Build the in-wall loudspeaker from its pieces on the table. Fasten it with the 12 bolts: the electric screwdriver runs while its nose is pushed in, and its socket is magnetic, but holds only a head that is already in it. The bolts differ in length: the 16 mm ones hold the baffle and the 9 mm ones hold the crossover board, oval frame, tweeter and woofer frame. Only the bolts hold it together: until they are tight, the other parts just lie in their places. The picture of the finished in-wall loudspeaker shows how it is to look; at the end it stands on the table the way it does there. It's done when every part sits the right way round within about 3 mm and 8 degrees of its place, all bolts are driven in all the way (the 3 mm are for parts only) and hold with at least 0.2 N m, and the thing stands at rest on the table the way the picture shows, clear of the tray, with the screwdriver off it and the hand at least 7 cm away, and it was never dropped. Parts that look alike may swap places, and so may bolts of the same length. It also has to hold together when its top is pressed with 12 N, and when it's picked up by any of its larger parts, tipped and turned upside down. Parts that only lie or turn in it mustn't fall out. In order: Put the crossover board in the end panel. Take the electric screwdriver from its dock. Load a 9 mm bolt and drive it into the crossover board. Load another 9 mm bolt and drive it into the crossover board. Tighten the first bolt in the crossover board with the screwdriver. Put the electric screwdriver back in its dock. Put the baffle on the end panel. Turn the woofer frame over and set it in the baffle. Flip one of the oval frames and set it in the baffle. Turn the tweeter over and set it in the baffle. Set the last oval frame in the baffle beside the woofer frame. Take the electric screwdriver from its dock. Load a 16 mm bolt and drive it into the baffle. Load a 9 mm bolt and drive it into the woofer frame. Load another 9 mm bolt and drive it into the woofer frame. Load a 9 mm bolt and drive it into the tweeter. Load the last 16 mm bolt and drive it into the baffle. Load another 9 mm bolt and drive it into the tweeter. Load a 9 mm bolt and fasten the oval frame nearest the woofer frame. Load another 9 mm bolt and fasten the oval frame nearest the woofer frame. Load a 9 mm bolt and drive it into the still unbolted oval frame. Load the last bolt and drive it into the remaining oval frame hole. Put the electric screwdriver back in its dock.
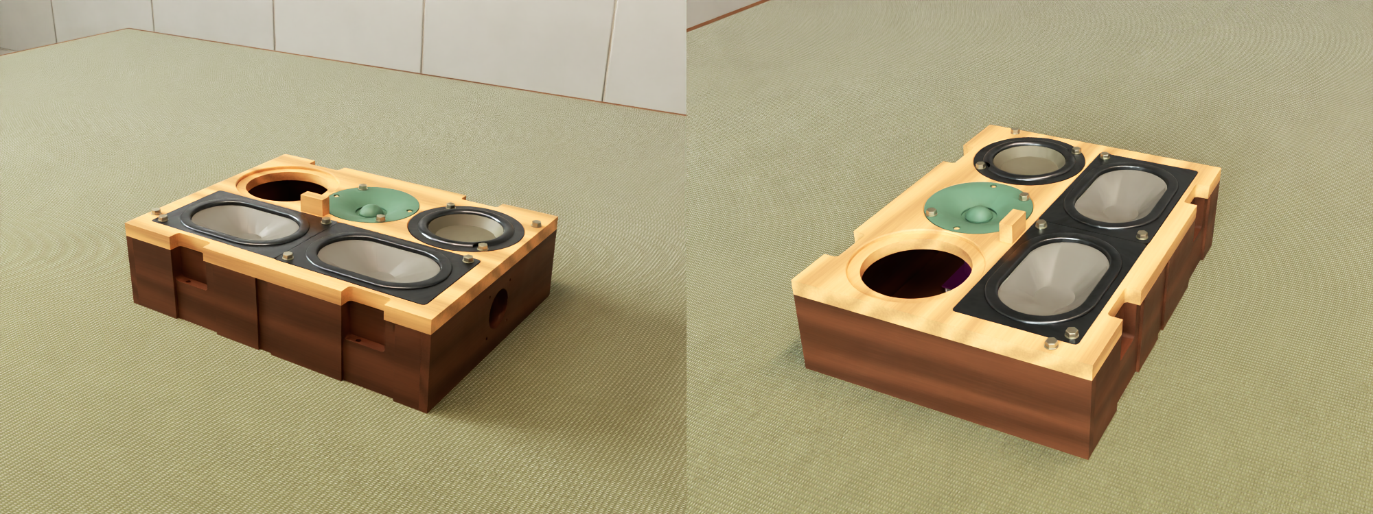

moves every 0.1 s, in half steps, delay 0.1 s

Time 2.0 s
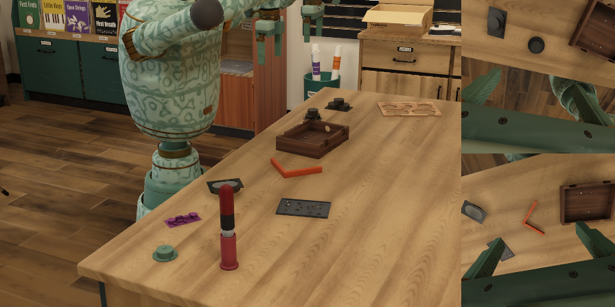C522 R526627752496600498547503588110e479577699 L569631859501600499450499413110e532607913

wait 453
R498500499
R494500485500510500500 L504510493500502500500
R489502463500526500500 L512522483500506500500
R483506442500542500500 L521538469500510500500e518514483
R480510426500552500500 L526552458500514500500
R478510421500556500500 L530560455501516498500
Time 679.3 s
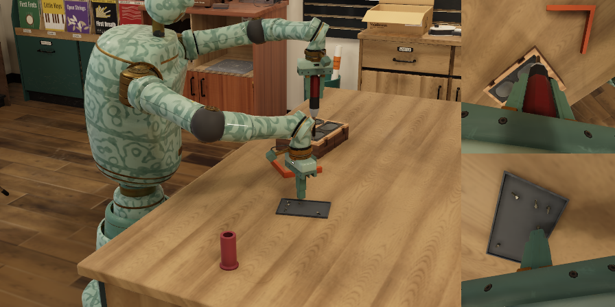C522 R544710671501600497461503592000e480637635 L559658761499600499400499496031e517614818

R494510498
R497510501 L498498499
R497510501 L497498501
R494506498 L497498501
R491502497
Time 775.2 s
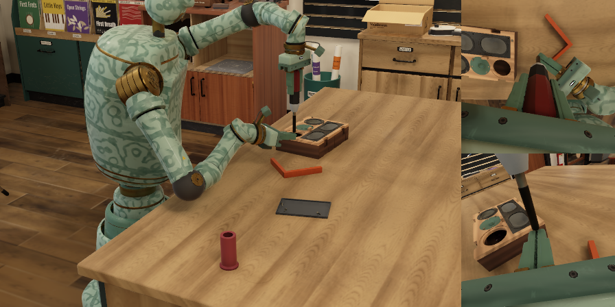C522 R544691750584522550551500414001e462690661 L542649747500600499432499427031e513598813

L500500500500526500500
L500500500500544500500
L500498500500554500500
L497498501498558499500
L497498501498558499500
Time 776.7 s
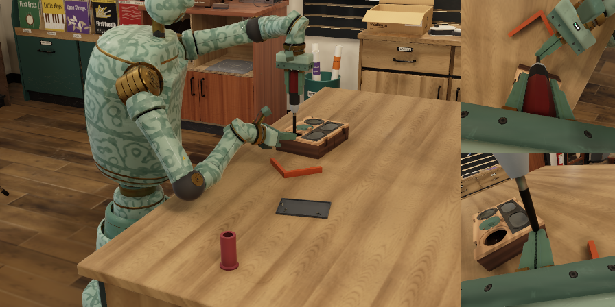C522 R544691750584523550551500414001e462690661 L543650750499600500419499559031e518613814

L496498499500558500500
L498498499499558502500e504528493
L498498499499558502500
L498498499500546500500
L498494499500524500500
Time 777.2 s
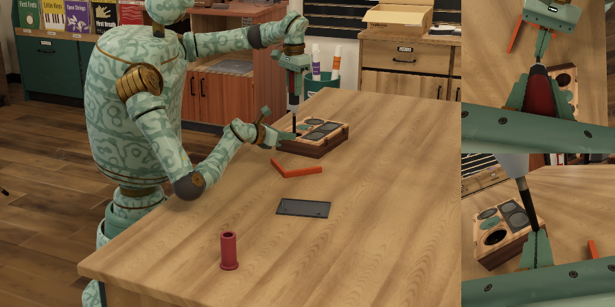C522 R544691750584523550551500414001e462690661 L543650750499600501456499590031e518619812

hold
L498494499
hold
hold
hold
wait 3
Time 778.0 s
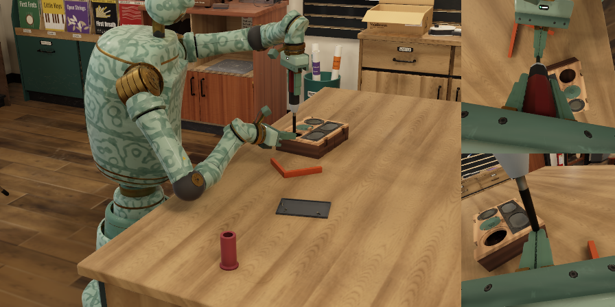C522 R544691750584522550551500414001e462690661 L544650750499600501466499594031e518619812

hold
L497494501
hold
hold
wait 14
R498500499500500500514
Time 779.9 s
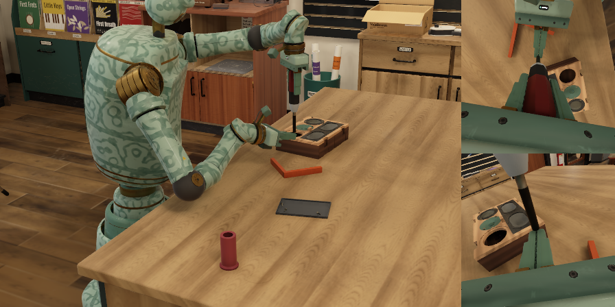C522 R544691750584522550551500414001e462690661 L544650750499600501466499594031e518619812

R497500501500500500509
hold
R499498502
R496498499 L501488503500498500500
R491496495 L504474508500494500500
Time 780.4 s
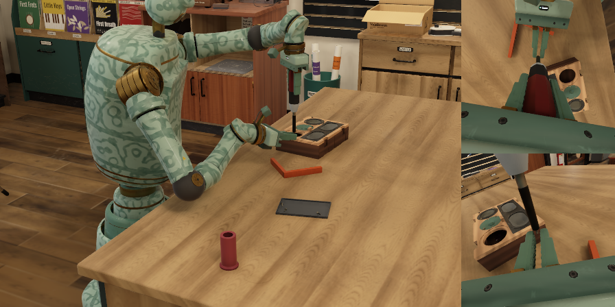C522 R544691750584522550551500414009e462690661 L544649750499600501466499594031e518618812

R486494491e487504496 L516476528500484500500
R480492491 L532490555500468500500
R478492491 L544504576500456500500
R478492489 L550508584500452500500
R486496479510506509503 L550508584500452500500
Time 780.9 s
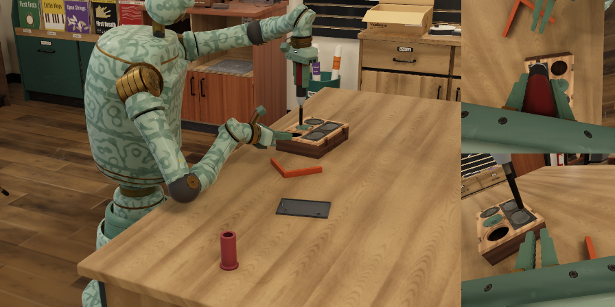C522 R540690747584523550551500414009e459691659 L551647762499600501443499582031e518616819

R499500464528516530503 L548508583500450500500
R507504452544522546491 L547508581500452500500
R511506447552526553500 L548508583501452498500e492510535
R513508443552530553500 L547508581501452498500
R511508442550534552500 L546508578500452500500
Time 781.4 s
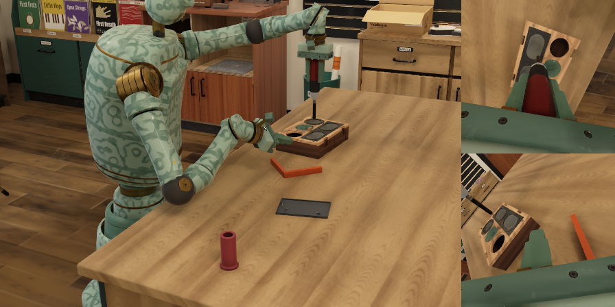C522 R540690735581537545524549416000e454691656 L565651787499600500410499544031e515618833

R511508441550538552500 L548510579500450500500
R511506442548540552500e503510511 L548508577503452499500
R511506442546544551500 L544510576503454499500
R511506441544548551500 L541512568501458498500
R513504441542550550500 L528518549501470498500
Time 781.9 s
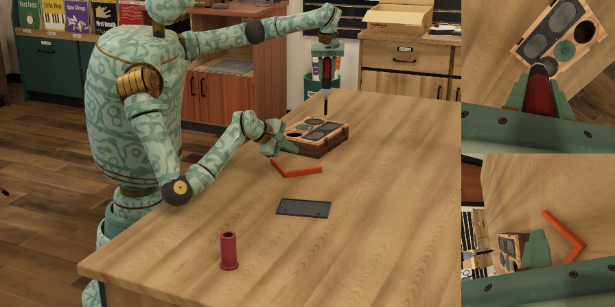C522 R544691722575555537470578445000e454692658 L576654805499600499400499505031e515618835

R511504442541552547500 L511524523
R511506441539554547500 L503522505500498500500
R509504440537558546500 L499512497
R509504440534562545500e527488507
R509504442532564542500
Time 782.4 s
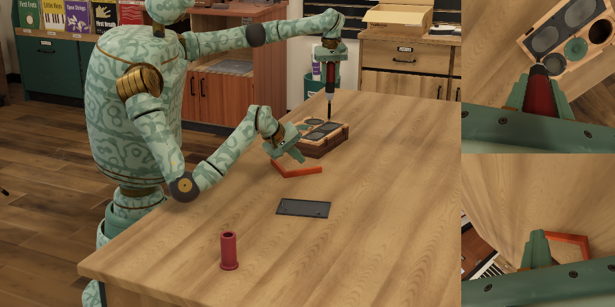C522 R549692704561575525421561509000e461690660 L579660810499600499400499496031e515621836

R509504442530566542500 L498496499
R509504440527566539500
R509504440525568538500
R509504440523570537500e532474492
R507502439520572534500
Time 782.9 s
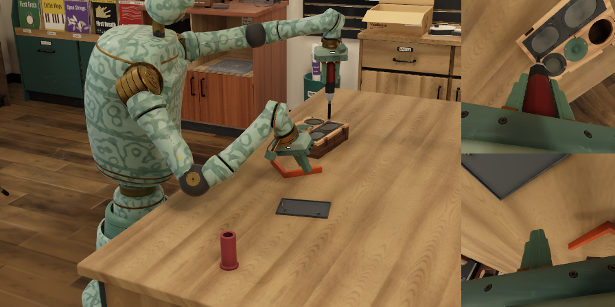C522 R553694686542590514431521569000e469684658 L579660809499600499400499496031e515621835

R507504439517574533500 L497496501
R507504439513576532500
R507502441511578529500e529466489
R507502439508578528500
R509502440504578525500
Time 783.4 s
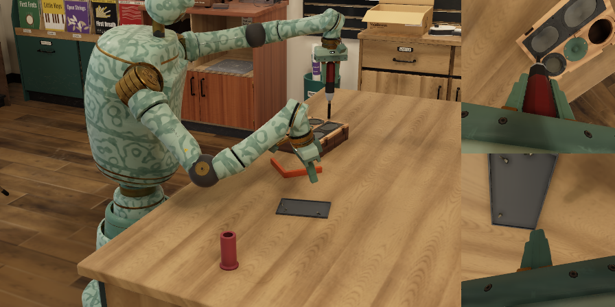C522 R555696670523597505484499599000e475677654 L579660810499600499400499496031e515621836

R509502440501580522500
R507502441499580521500e530464499
R506512449498568518500
R504528461498552514500
R503538478497530508500
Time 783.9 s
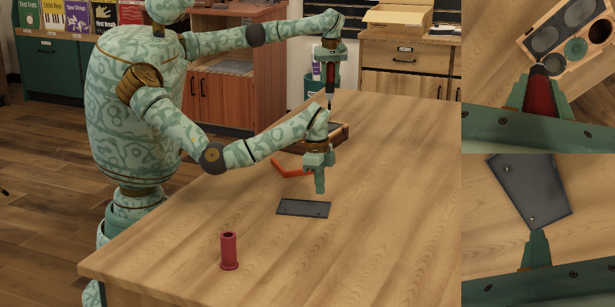C522 R556699653503600497550502587000e482667653 L579660810499600499400499496031e515621836

R501540492499512502500
R498534499
R498520499
hold
hold
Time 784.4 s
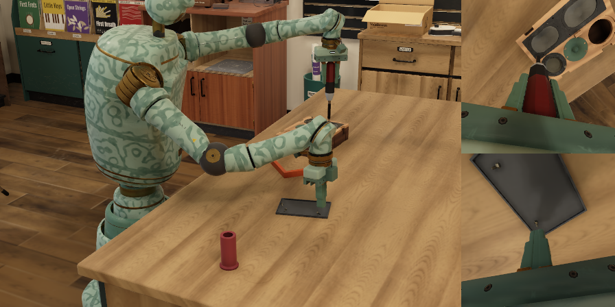C522 R556708651500600496558503582000e482668655 L579660810499600499400499496031e515621836

R497498501
hold
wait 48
R497500501
R493506502501500503500 L496498507
R486510504503498505500 L494498513
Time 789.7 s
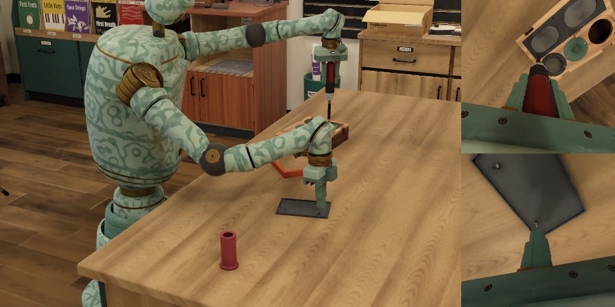C522 R556708651500600496558503582000e482669655 L579660810499600499400499496031e515622836

R483512507504498506500 L496500511
R485512506503498503500
R491512501501498503500 L497500501
R496510501 L498500499
R497508501
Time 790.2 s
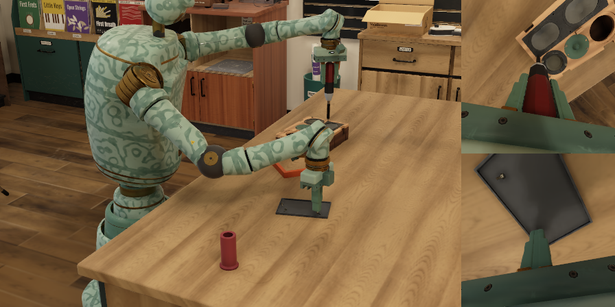C522 R553712652496600498556504583000e481670655 L578661812499600499400499496031e514622838

R497508501
R496504505 L498496499
R492502510 L498498499
R492502512
R492502512 L497498501
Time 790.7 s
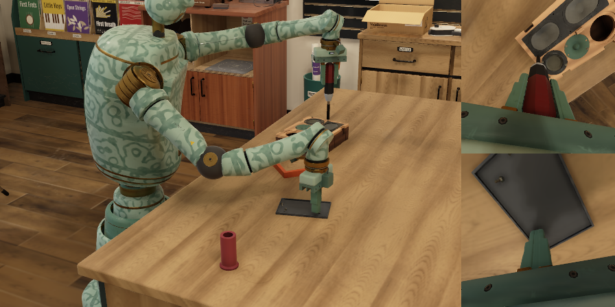C522 R552713654496600498556504583000e480672655 L578661811499600499400499496031e514622838

R491502514 L497500501
R491504514 L498500499
R491504514
R492502512
R494496506
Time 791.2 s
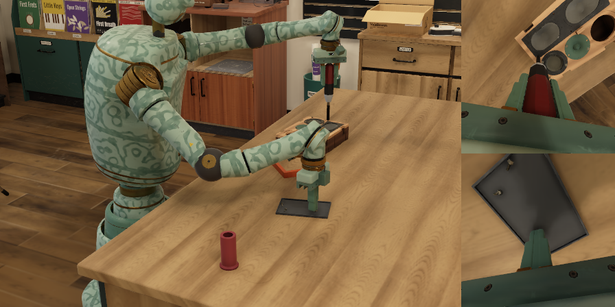C522 R551713657496600498556504583000e479673655 L578662812499600499400499496031e514623838

R497488501500500500514
R506480494499500497507
R513478487497500495496
R513480485497500495500
R513484487497500495500
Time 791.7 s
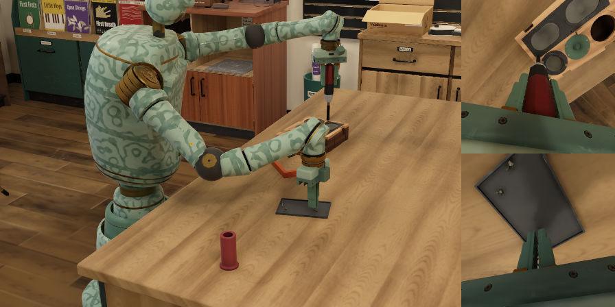C522 R552709656498600497556503583007e480671654 L578662811499600499400499496031e514623838

R507488492
R501494496499500497500
hold
hold
hold
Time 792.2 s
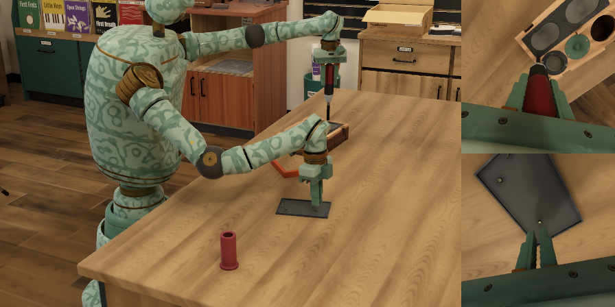C522 R554708655501600496556503583007e480671654 L578662811499600499400499496031e514623838

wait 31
R500502500500502500500
R501512503500510500500
R503522505500514500500
R503522505500510500500
R499516502
R497510501
